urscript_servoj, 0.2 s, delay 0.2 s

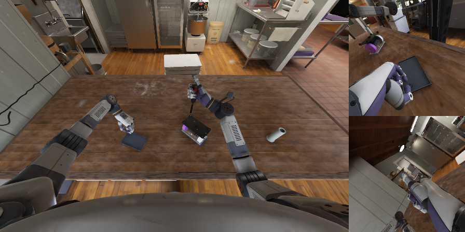R joints 18 13 -11 92 109 -45 9, 576 -49 325, -10 98 18, 98 7 16, 0, tips 68 94 80, 22 39 72, 5 32 59, -11 30 56, -28 38 68. L joints 47 31 -45 46 84 -101 -100, 507 307 34, -27 10 -96, 33 95 1, 3, tips 18 -34 106, 18 -59 108, 7 -43 74, -10 -41 66, -21 -39 59. Torso joints 753. Base. Head 0 52. Camera 125 0 698, 61 0 -79, 0 -100 0
servoj([0.3065, 0.2329, -0.1848, 1.6139, 1.9004, -0.7876, 0.1614]) # right
rq_move(255) # right
set_thumb([0.068, 0.094, 0.080]) # right
set_index([0.022, 0.039, 0.072]) # right
set_middle([0.005, 0.032, 0.059]) # right
set_ring([-0.011, 0.030, 0.056]) # right
set_little([-0.028, 0.038, 0.068]) # right
servoj([0.8221, 0.5442, -0.7906, 0.7952, 1.4728, -1.7673, -1.7379]) # left
rq_move(248) # left
set_thumb([0.018, -0.034, 0.106]) # left
set_index([0.018, -0.059, 0.108]) # left
set_middle([0.007, -0.043, 0.074]) # left
set_ring([-0.010, -0.041, 0.066]) # left
set_little([-0.021, -0.039, 0.059]) # left
set_torso([0.753])
set_base([0.000, 0.000, 0.0000])
set_head([-0.0010, 0.9091])

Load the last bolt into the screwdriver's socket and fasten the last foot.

servoj([0.3074, 0.2358, -0.1861, 1.6163, 1.8977, -0.7868, 0.1639]) # right
set_thumb([0.065, 0.096, 0.080]) # right
set_index([0.022, 0.039, 0.070]) # right
set_middle([0.005, 0.035, 0.057]) # right
set_ring([-0.011, 0.031, 0.053]) # right
set_little([-0.028, 0.039, 0.067]) # right
servoj([0.9210, 0.4183, -0.9588, 0.6874, 1.3340, -1.9148, -2.0695]) # left
set_little([-0.021, -0.039, 0.060]) # left
set_head([-0.0022, 0.9082])
